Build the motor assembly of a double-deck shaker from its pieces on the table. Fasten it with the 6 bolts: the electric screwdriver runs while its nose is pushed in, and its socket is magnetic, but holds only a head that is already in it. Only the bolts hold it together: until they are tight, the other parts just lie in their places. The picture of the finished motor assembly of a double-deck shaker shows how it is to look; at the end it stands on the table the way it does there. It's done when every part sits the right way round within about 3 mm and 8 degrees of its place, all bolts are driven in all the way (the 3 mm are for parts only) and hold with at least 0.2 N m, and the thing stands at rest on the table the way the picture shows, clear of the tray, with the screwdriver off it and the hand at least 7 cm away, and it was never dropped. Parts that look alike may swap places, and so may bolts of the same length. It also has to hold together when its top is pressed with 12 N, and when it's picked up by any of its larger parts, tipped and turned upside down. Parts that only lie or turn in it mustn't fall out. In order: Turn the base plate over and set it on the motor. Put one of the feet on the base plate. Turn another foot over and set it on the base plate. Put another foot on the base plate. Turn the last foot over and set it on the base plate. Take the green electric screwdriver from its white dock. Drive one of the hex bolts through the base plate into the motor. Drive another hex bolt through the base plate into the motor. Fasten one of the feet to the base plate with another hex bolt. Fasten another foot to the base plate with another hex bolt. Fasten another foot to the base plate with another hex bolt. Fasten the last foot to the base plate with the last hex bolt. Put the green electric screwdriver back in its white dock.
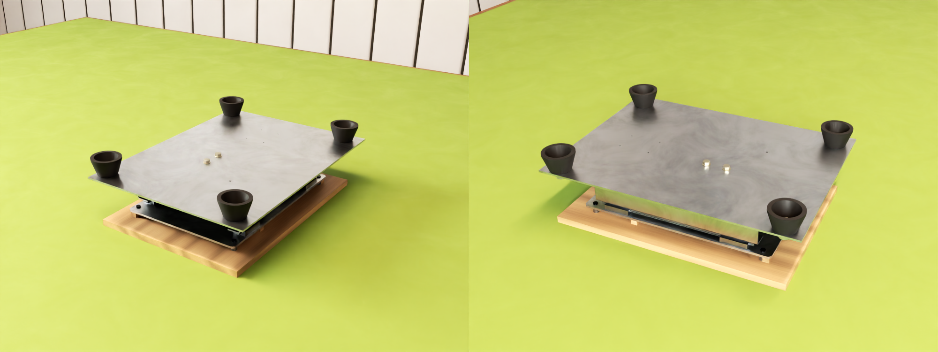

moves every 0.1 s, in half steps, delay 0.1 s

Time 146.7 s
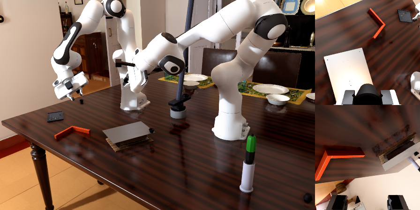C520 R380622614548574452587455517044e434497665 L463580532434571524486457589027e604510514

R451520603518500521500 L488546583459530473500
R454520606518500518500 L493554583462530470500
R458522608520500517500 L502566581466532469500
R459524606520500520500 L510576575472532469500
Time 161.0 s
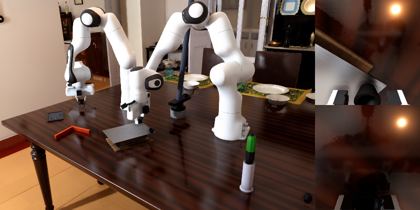C520 R358658704500600500599500511029e403511674 L474646575500600500541500591042e553512591

R500500500500500500497
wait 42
R500492500 L500492500e507498504
R500478500 L500478500
R497456492 L500458494500498500500
R493438476 L500440480500496500500
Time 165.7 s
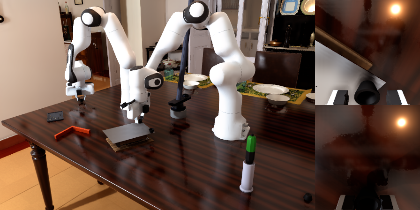C520 R358656704500600500599500510026e405510674 L474644575500600500541500591042e555512592

R489442446500498500500 L500442452500492500500
R483462415499496499500 L501460419500488497500
R479480394499494499500 L501476397500484497500e499490470
R477486390499494499500 L501480391499482499500
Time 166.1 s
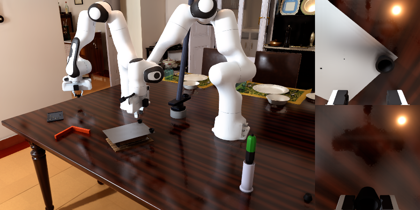C520 R355646694500600500599500512026e417503670 L474633566500600500536500593042e560505583

R480486390499494499500 L503482393499482499500
R481486391499494499500 L505484393499482499500
R487486391497494500500 L507484391499482499500
R495488391497494500500 L508484392497482497500e484504484
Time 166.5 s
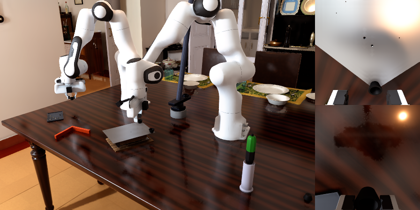C520 R351643671501600499599499515026e420502664 L475629543501600500523500597042e559504577

R501486388499494499500 L512484391497482497500
R507486388499494499500 L517484392499482499500
R512484388 L521484391500482500500e480506480
R519486390499496499500 L524486394499482499500
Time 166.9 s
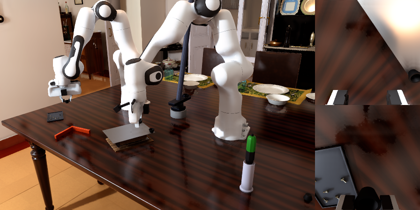C520 R351640647502600499598498519026e423502659 L477626520503600499510500599042e555505572

R527486391499494499500 L524486394499482499500
R532488394500494500500 L527488394499480499500
R536488395500494500500 L529488397499480499505
R544490397499494499500 L535486397499480499500e474512475
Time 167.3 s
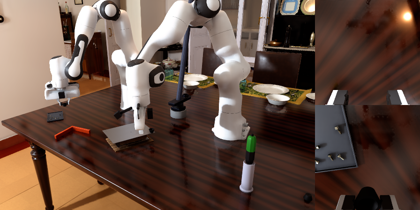C520 R356637624502600499598498522026e426501655 L482623498504600500497500600042e551507568

R549492399499494499500 L542488398500480500500
R556492401500494500500 L545490401500480500497
R562492404 L546492402500480500500e474516466
R568492409500496500500 L548494404499480499500
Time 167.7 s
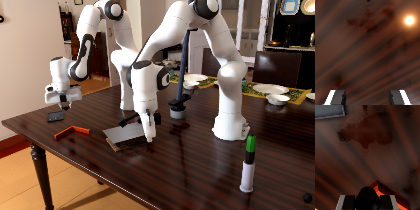C520 R366635603503600499597498526026e430501651 L491620476504600501482500598047e546509561

R570494415500494500500 L553496407499480499500
R573496418500494500500 L561496408500478500500
R579496421500496500500 L563496411500478500500e482518459
R586496425500496500500 L569498414499478499500
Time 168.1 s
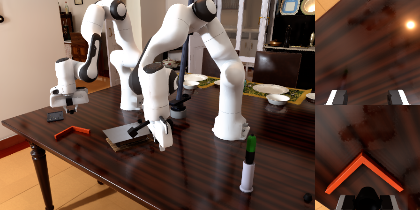C520 R381634584502600500596498529026e434501647 L502619456505600501468500595044e541513552

R589494430500494500500 L572502419499478499500
R590496435500494500500 L579502421500476500500
R592496439499496501500 L582506429500476500500e493518453
R597498445499496501500 L586506433499476501500
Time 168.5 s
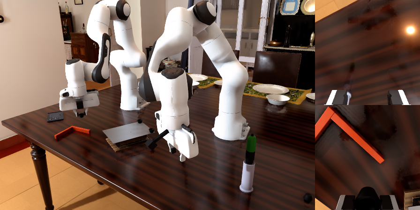C520 R400633569502600501595498532026e438502643 L517619439505600502452500588044e539517543

R599496446500496500500e531504483 L590508440499476501500
R600498447500496500500 L597508447499474501500
R590506452499494501500 L597512456500474500500e504514459
R576524463 L600514462500474500500
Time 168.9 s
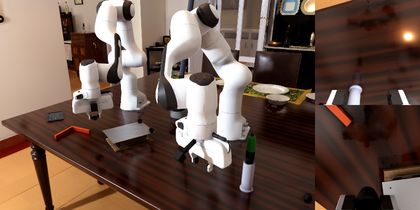C520 R420632557501600500594499534026e444503639 L536621426504600503437500578044e539520533

R551534474 L603516470499476501500
R524538487 L605516477497476500500e513510465
R504528496 L605520486497476500500
R500516500 L605524494500476500500
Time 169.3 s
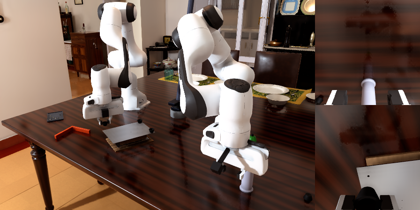C520 R432638552500600500593500535026e446506632 L558624419503600503424500565044e542522525

L609524501499474501500e515508467
L606524507499476501500
L606524512497476500500
L605526520497478500500
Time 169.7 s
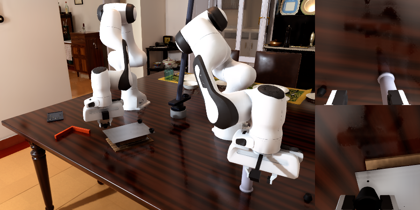C520 R432640552500600500593500536026e446507631 L580629419501600503414500550044e545524518

L599528525499478501500e518506473
L602526531500478500500
L602526536499478499500
L599528539497478500500
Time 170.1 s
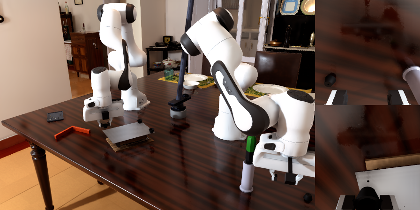C520 R432640552500600500593500536026e446507631 L602635424500600503406499535044e550525512

L592528541497480500500e524508473
L585524537497482500500
L568520531500486500500
L551514522500488500500
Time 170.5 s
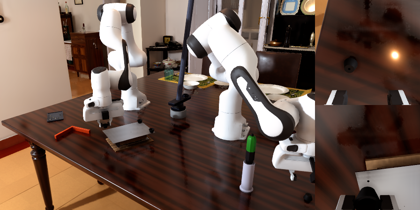C520 R432640552500600500593500536026e446507631 L621641432500600501402500521044e555526506

L527508513
L513502504
hold
hold
